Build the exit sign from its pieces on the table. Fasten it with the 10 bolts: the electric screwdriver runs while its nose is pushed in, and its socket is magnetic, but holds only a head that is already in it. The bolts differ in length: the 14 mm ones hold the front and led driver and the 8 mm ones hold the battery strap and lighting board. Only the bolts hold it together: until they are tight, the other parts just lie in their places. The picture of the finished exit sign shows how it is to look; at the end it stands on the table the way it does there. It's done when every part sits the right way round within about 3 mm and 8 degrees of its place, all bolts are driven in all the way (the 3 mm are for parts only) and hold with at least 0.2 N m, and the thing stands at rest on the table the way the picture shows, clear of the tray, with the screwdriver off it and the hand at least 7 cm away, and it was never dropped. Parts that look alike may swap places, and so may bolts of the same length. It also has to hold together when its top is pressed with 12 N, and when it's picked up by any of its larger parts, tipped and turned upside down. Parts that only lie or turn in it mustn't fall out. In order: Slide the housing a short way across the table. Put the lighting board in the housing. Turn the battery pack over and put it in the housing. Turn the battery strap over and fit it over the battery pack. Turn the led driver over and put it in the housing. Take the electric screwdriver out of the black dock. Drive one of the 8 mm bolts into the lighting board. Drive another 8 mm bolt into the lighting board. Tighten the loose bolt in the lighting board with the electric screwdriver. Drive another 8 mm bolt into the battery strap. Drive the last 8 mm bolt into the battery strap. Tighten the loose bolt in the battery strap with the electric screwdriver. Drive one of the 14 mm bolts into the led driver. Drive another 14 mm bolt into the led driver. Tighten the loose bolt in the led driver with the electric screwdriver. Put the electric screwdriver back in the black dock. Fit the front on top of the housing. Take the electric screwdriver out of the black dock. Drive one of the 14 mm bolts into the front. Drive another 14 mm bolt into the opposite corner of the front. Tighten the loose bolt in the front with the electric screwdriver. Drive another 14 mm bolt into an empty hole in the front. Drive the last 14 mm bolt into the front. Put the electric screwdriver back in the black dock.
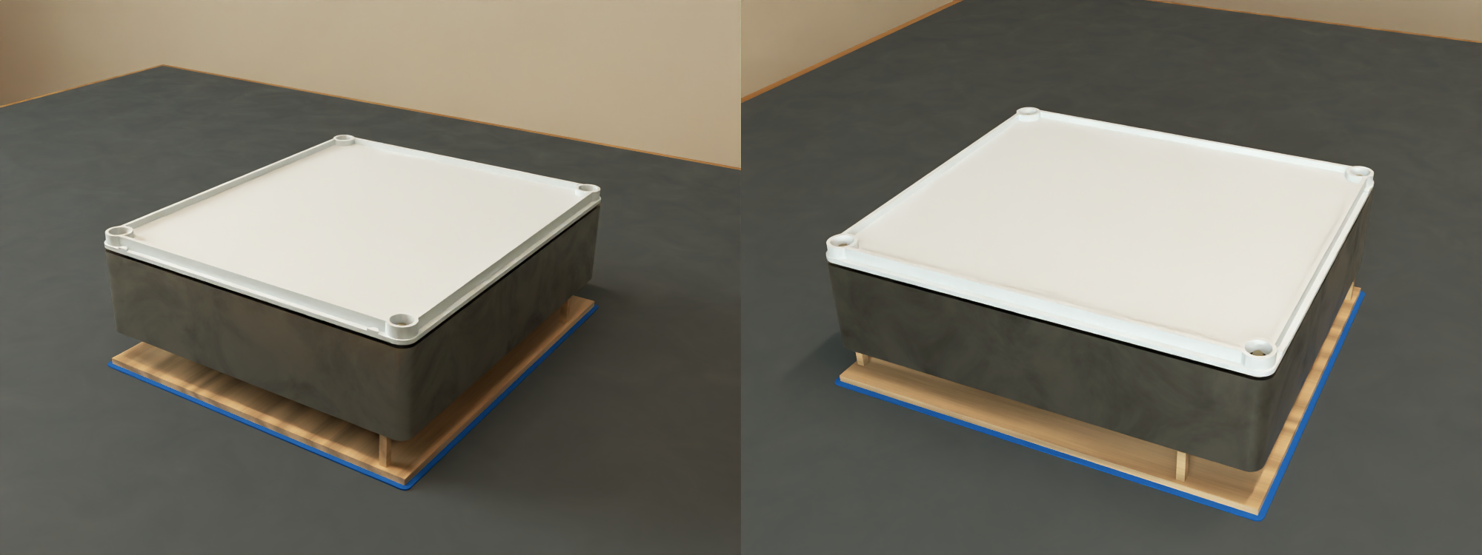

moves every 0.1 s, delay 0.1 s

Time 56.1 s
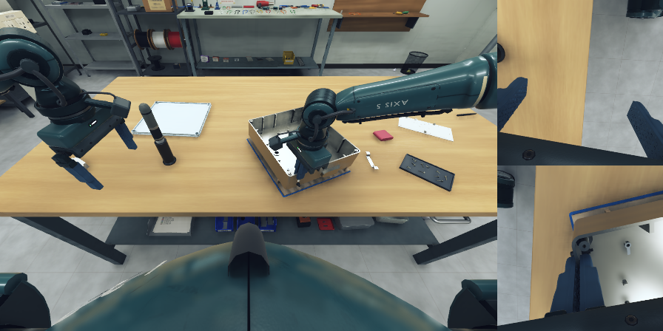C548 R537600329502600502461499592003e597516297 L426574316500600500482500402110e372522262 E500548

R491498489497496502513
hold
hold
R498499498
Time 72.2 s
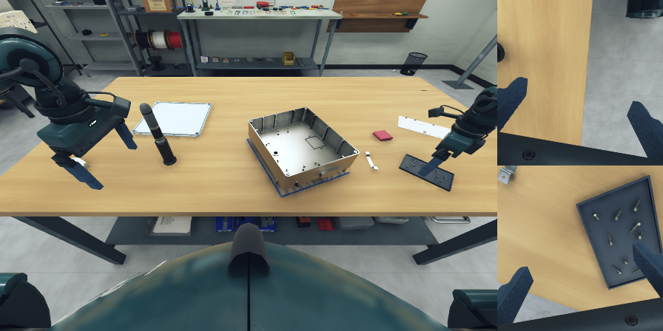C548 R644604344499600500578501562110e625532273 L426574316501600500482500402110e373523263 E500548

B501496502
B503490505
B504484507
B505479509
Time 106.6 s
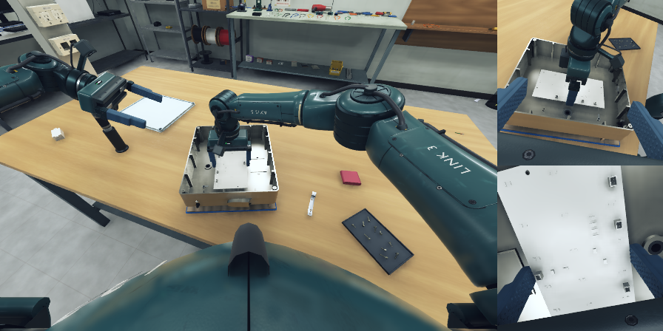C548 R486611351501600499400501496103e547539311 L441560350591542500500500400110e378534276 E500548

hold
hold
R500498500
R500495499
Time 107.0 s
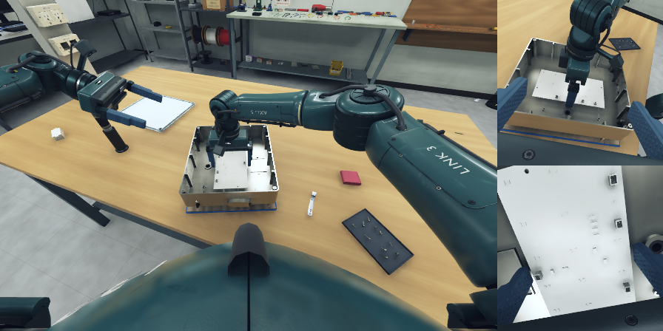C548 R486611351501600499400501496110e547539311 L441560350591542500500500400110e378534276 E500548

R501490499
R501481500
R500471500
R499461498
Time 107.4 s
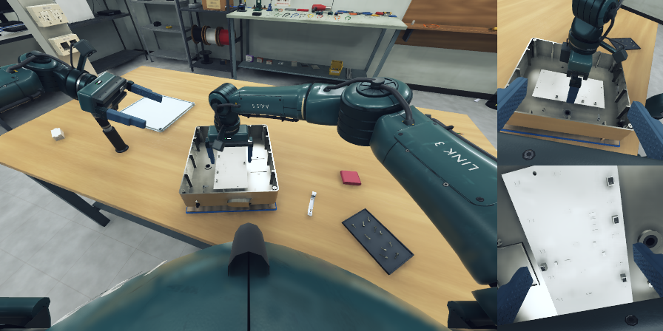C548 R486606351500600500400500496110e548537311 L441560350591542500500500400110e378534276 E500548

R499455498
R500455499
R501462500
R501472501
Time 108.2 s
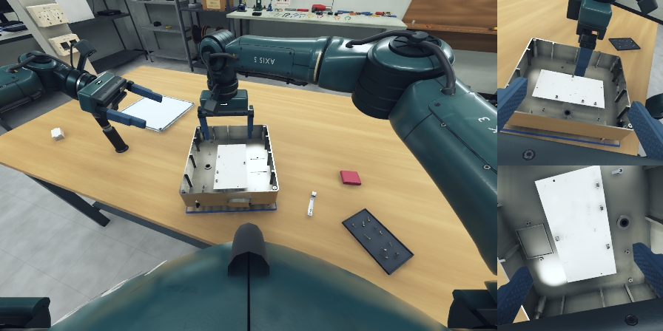C548 R486581350501600499400501496110e550523310 L441560350591542500500500400110e379534276 E500548

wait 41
R502500500500501500500
R506501500500503500500
R513503499500507500496
R523506499500512500500
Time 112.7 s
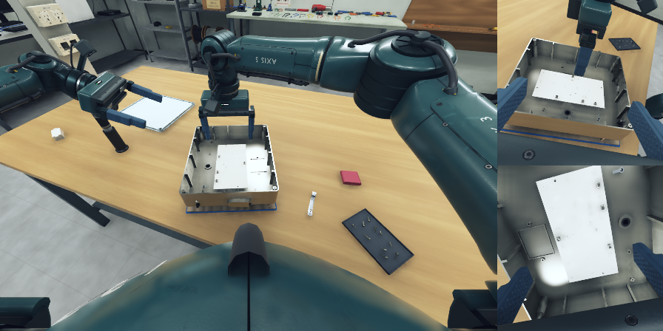C548 R487581350501600499400501498110e551523310 L441560350591542500500500400110e379534276 E500548

R533508499500517500495
R543509499500521500500e540496498
R548510498500524500494
R552511496500527500500
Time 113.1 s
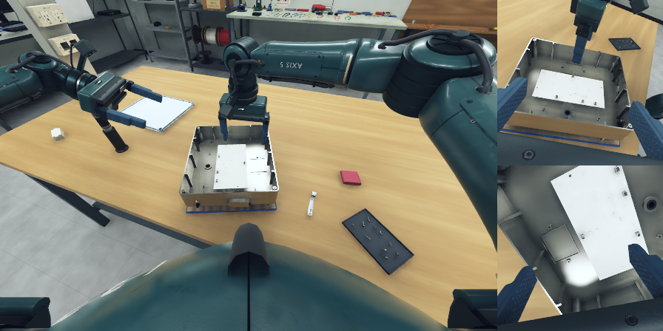C548 R500584350500600500402500520101e564523310 L441560350591542500500500400110e378534276 E500548

R552512494499527500495
R551512494499527500500
R550512495500528500494
R551512497500528500500
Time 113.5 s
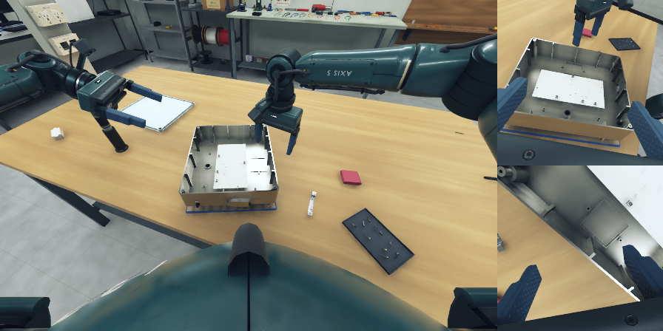C548 R522589348500600499417500556090e583522306 L441559350591542500500500400110e378534276 E500548

R553512497500528500495e537501482
R554512495499527500500
R554511495500527500494
R554511496500528499500
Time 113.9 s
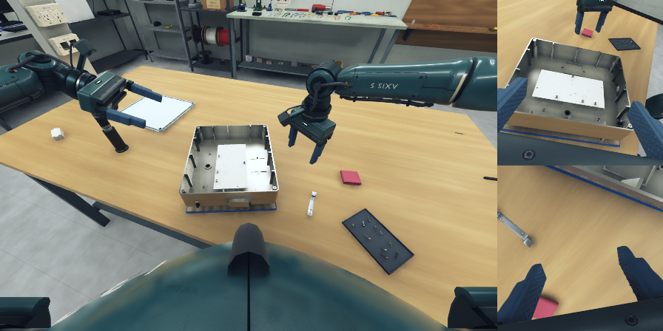C548 R544594346499600500447500585079e600524298 L441560350591542500500500400110e379534276 E500548

R552511497499528499495
R550511496499526500500
R547510496500524500496e523503478
R540507497500521500500
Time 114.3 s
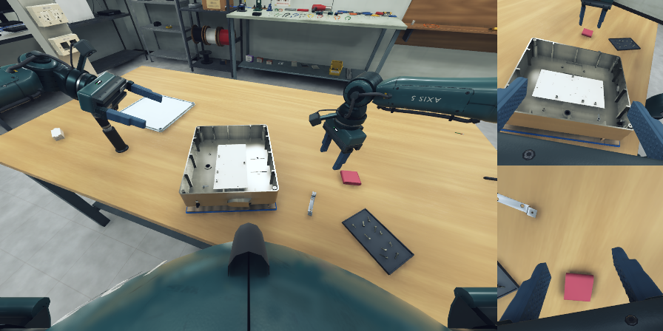C548 R566599345500600499484501599068e612527288 L441560350591542500500500400110e379534276 E500548

R531505499500516500500
R521505499500511499500
R512503500500507499500
R505502500
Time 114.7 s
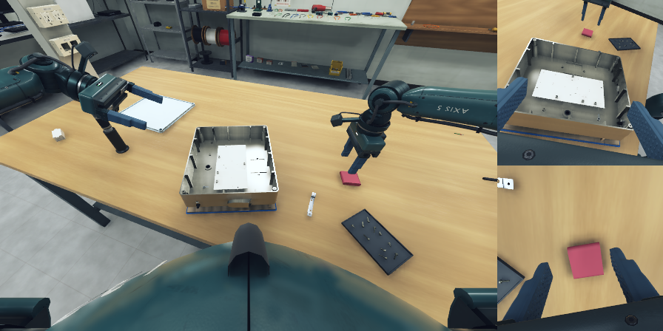C548 R579603344499600499509501600064e618528282 L441561350591542500500500400110e378534276 E500548

hold
hold
hold
hold
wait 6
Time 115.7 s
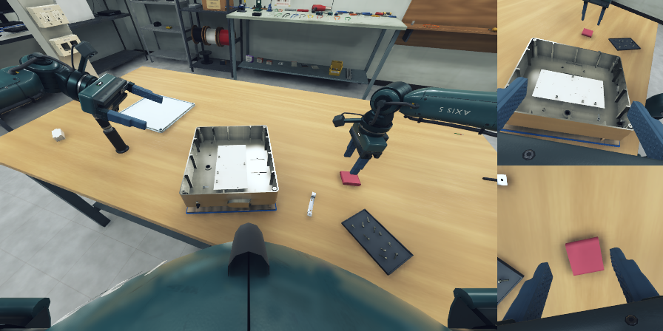C548 R581603344500600499511501599064e619529282 L441561350591542500500500400110e378534276 E500548

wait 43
R501502500
R504505500
R507511501
R511516501
R513519500
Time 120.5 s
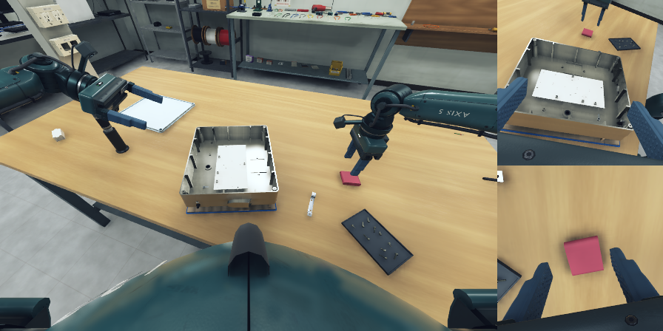C548 R582605344500600499511501599064e619530282 L441561350591542500500500400110e379534276 E500548

R513521499501501500500
R510518499
R508513500
R505507500
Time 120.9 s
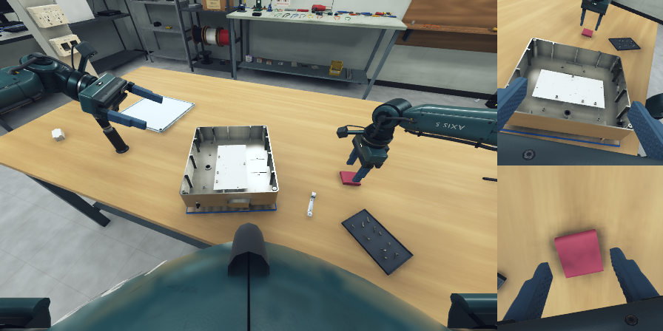C548 R587613344500600500512500599064e620533281 L441561350591542500500500400110e378534276 E500548

R502504500
R500501500
hold
hold
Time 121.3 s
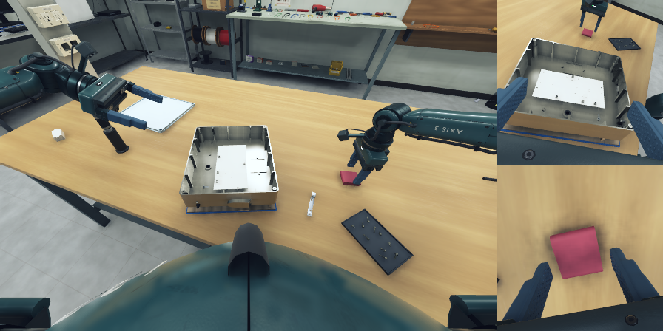C548 R588615344500600500512500599064e620534281 L441561350591542500500500400110e378534276 E500548

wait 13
R500502500
R500505500
R500510500
R500513500
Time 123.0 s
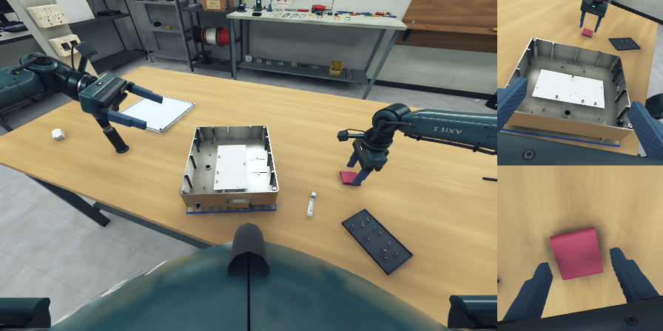C548 R588616344500600500512500599064e620534281 L441561350591542500500500400110e379534276 E500548

R500511499
R500508499
hold
hold
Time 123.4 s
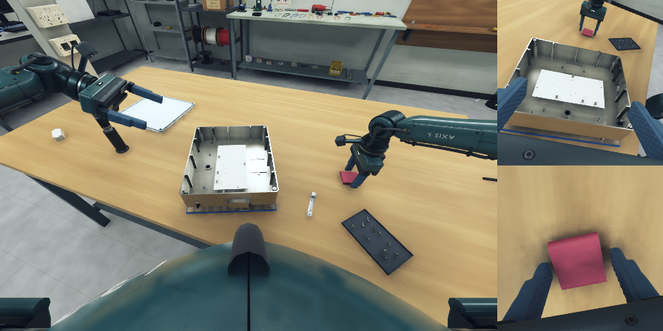C548 R588621344500600500512500599064e619536282 L441561350591542500500500400110e378534276 E500548

hold
R500500501500500501473
hold
R500500500
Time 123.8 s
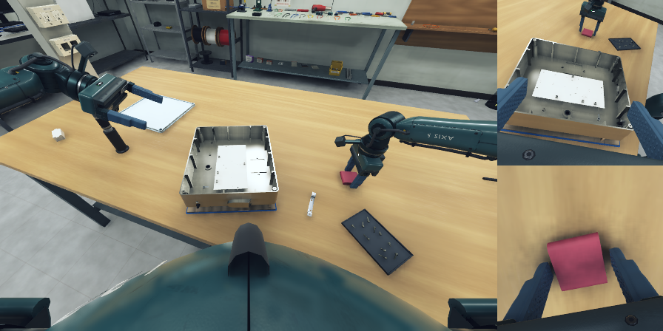C548 R588621344499600500512500599059e619536282 L441561350591542500500500400110e379534276 E500548

hold
hold
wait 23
R500498500 L502500499498499499500
R500495500 L507501497494497498500
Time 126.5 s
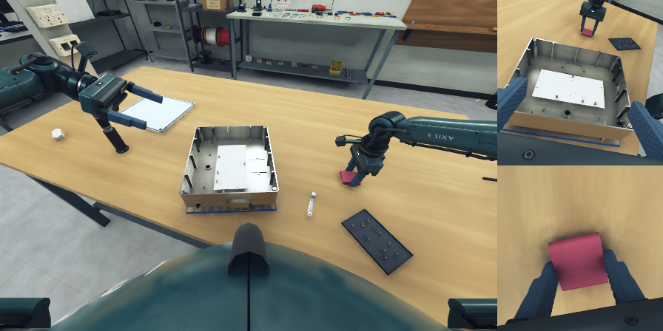C548 R588621344499600500512500599049e619536282 L441561350591542500500500400110e378534276 E500548

R499490500 L514500494487495497494
R496485500500500501500 L521499491480492495500
R490480500500500505500e502491497 L530498487472490493489
R483476497500499509500 L538499484464488491500
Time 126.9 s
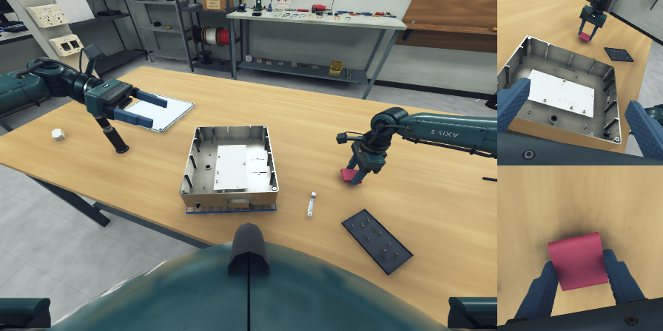C548 R588617344498600500512500599049e620535281 L446560348593538500507483402104e378535275 E500548

R474473495500499514500 L543499482459487489491
R463472493500499518500 L544499480455487489500
R454471494500498522500 L543497480454489489491
R449472495500498525500 L543498480455491489500
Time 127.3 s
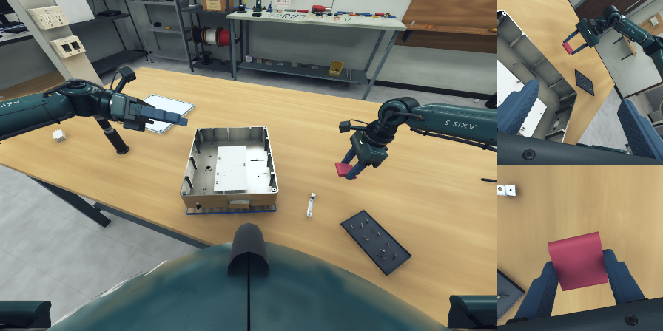C548 R577608342480598500511502599049e622534278 L463561341597523499516431430087e377537274 E500548

R447473496501498526500 L540499482460493490494
R447472495501498527500 L534498485466495491500
R447471494501498527500 L525499489474497493500
R447472493501498527500e500508500 L516499493482498496500
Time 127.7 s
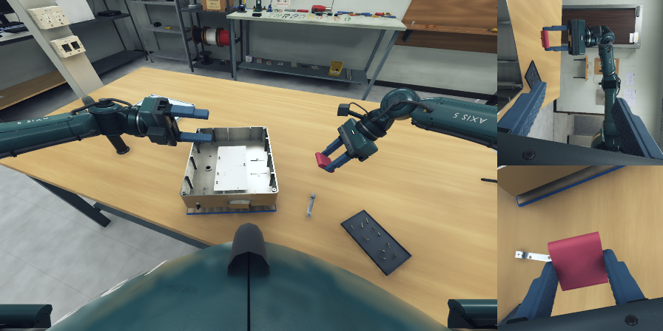C548 R555596340446584500506504600049e623536276 L480561333600508500508402482072e379539276 E500548

R446473493501499527500 L509500495490499498500
R446471493502499527500
R446469493502499527500
R447468494502499527500
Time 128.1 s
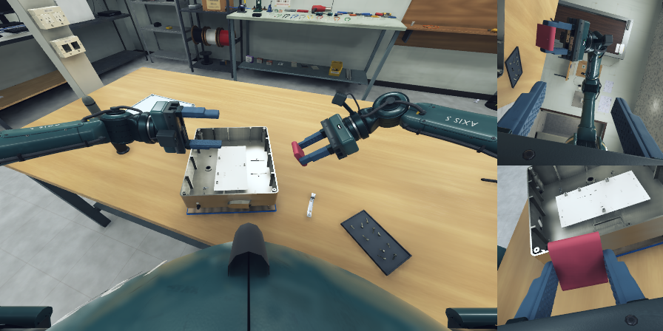C548 R533584337418558500502504600049e622541277 L485561331600504501504400500072e380540277 E500548

R450469494502499526500e490521511
R453470494502499525500 Le501497501
R458473494501500523500e487527511
R465476495501500520500 Le501496502
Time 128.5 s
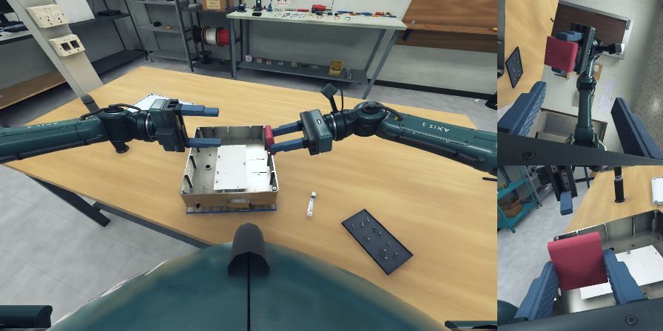C548 R512570334403524499500502600049e618548282 L485560331600504501504400500072e380539277 E500548

R474484496501500515500
R483485497501500510500
R490493497500500506500
R495497498
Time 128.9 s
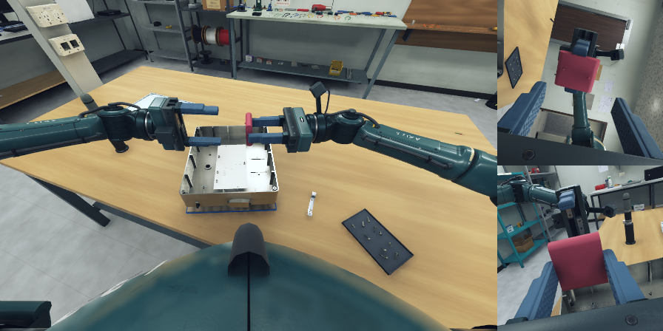C548 R500561332400502499499500600049e613557285 L485559331600504501504400499072e380537278 E500548

hold
hold
hold
hold
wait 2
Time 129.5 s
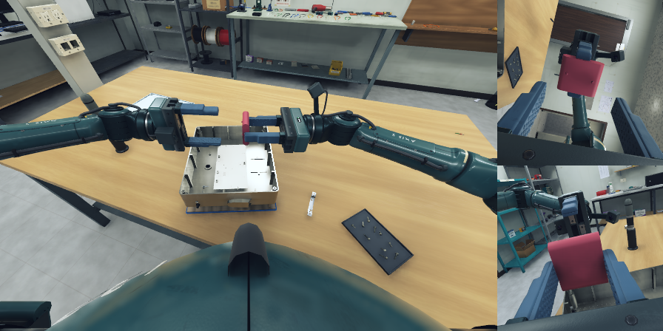C548 R499560332400499499499500600049e612558285 L485559331600504501504400499072e380537278 E500548

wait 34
L504501501500500499500
L509501502499500498500
L515502502499500498500
L520502501500500497500
L523502500500500497500
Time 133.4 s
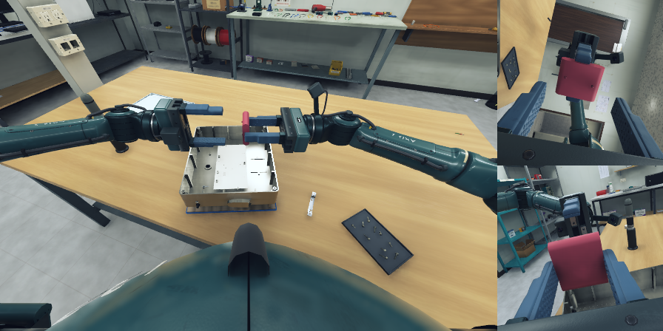C548 R499560332400499499499501600049e612558285 L488559332600502501502400500072e381539280 E500548

L523502501500500497500
L519501501
L513501501
L508499500
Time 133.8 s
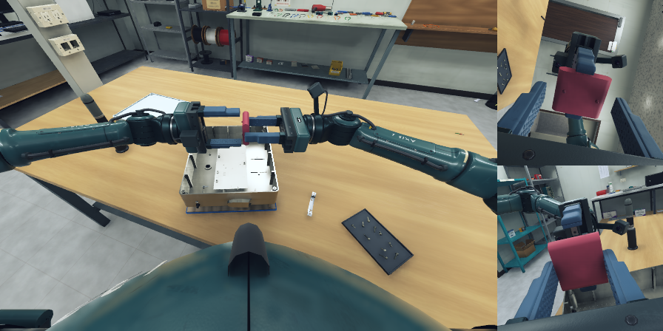C548 R499560332400499499499501600049e612558285 L497560332600499501499400500072e386543285 E500548

L504499500
L502499500
L501500500
hold
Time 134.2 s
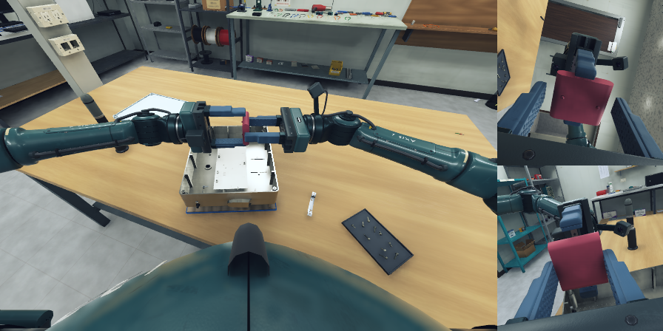C548 R499560332400499499499500600049e612558285 L499560332600499501499400500072e387543286 E500548

L500500500500500500473
hold
hold
hold
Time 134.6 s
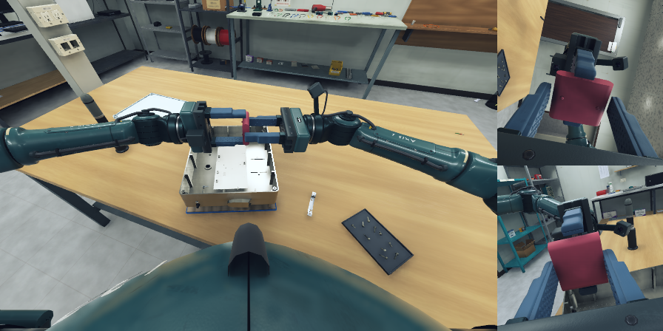C548 R499560332400499499499500600049e612558285 L499560332600499501499400500058e387543286 E500548

hold
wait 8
R500500500500500500515
hold
hold
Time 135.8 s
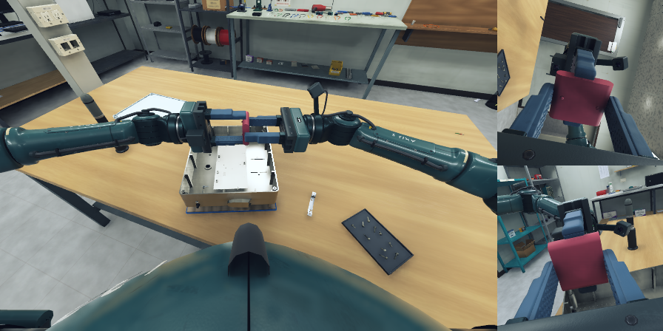C548 R499560332400499499499500600051e612558285 L499560332600499501499400500057e387543286 E500548

hold
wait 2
R501500500
R504500500
R509501500
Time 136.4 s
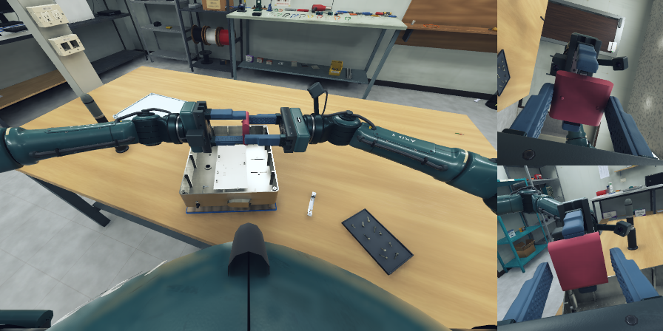C548 R499560332400499499499500600064e612558285 L499560332600499501499400500057e387543286 E500548

R517501499
R525500499
R530498499
R531498500
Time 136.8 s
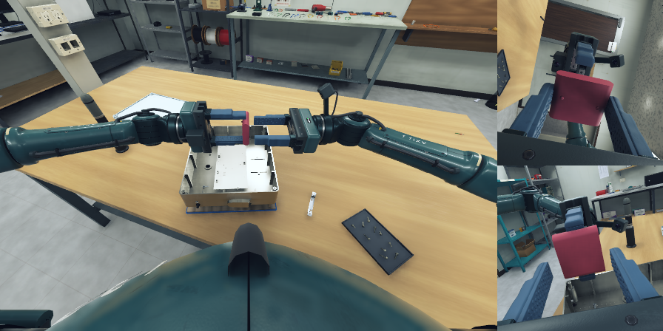C548 R505560332400499499499501600064e616558281 L499560332600499501499400500057e387543286 E500548

R524499500
R516500501
R507500500
hold
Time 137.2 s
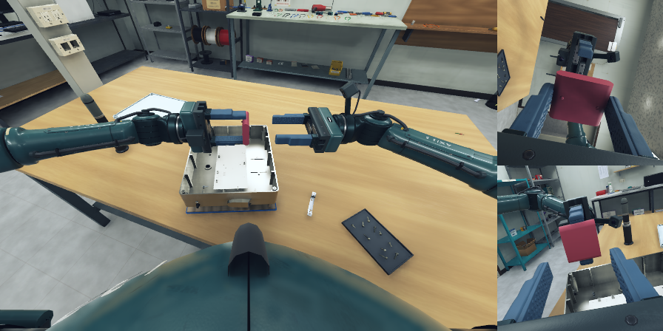C548 R516560332400499499499500600064e620556276 L499560332600499501499400500057e387543286 E500548

hold
hold
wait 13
R503502499501500497500 L501502501502500502500
R507503498501500494500 L502504502505500505500
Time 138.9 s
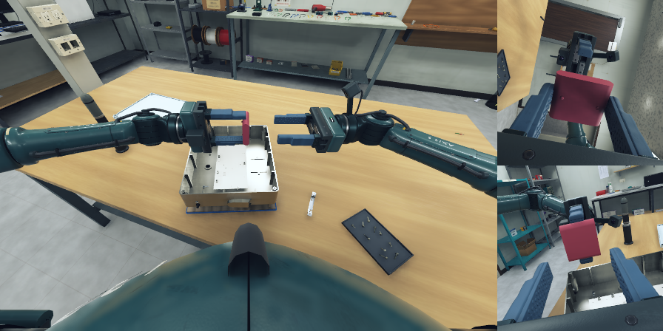C548 R516560332400499499499500600064e621556275 L499560332600499501499400500057e387543286 E500548

R513505495501500488500 L503507504509501509500
R519508492502499483500 L504511505512502513500
R528510491503499477500 L505515507517503518500
R534512490503499472500 L506517509520505522500e516464514
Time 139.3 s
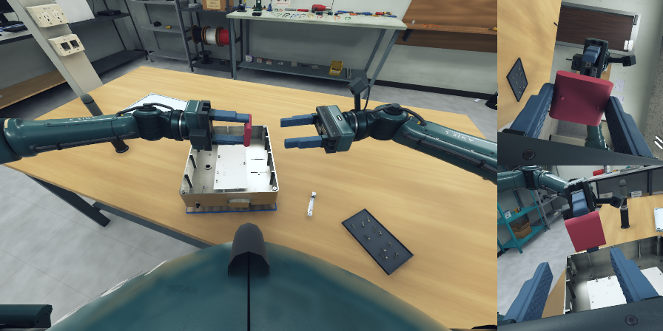C548 R521562330401515499499498600064e624550273 L501563334599511500510401488057e389539288 E500548

R539513490503499468500 L507518510522507524500
R541514489503498467500 L507519512523509525500
R543515489503498467500 L506520512522511525500
R544513488502497466500 L505519512521513526500
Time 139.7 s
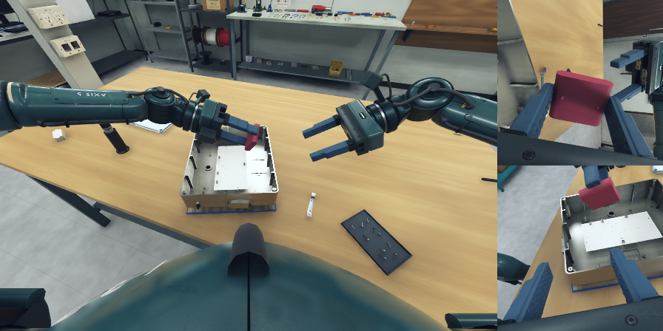C548 R537568326417555499496495600064e629539266 L504572338590543499538418457057e397525295 E500548

R545512487502497466500 L505519512520515526500
R545511488502496467500 L506518512518516525500e548467510
R545509489501496467500e499489500 L505517511516518525500
R543507490501496468500 L504516510515520525500
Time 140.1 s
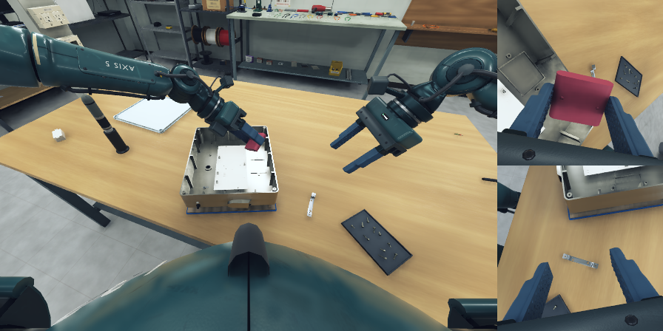C548 R556573321452588499489495599064e630534263 L506579343569573499550452428057e414509300 E500548

R537504492501497473500 L503515510513521525500
R531505494500497478500 L503516510511522525500e546498509
R523505496500498484500 L503516511509522525500e543507510
R515504497500498489500 L503515510507522523500e541513509
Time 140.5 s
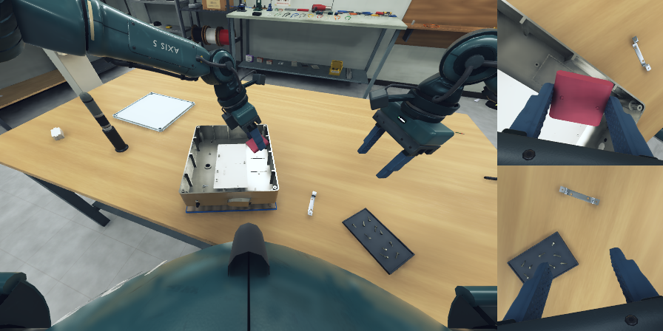C548 R572574317489599500484499599064e629529264 L507584347537593498536484408057e434503303 E500548

R507502498500499494500 L502512509505519520500
R502501499 L502509507503516517500e531513503
R500500499 L501506506502511512500
L501505504501507508500e512511503
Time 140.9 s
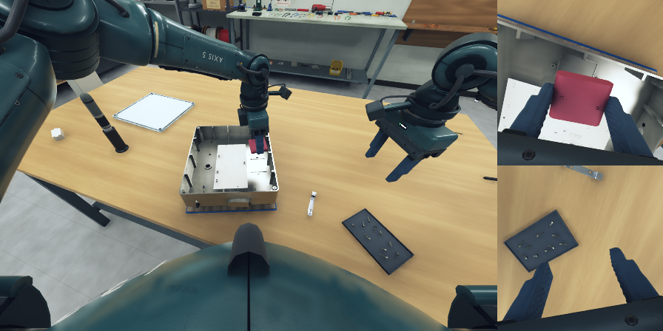C548 R576576317500600500483500598064e629529264 L508590351508600499511498401057e450509306 E500548

L500502502500504504500
hold
hold
L500500500
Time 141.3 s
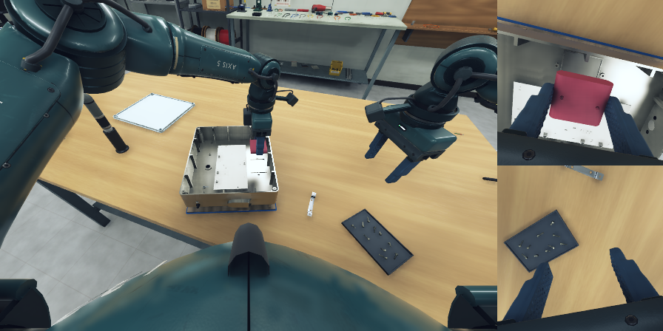C548 R576576316500600500483500598064e629529264 L508592352500600499504499400057e453512307 E500548

hold
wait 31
L500504500
L501509500
L502517501
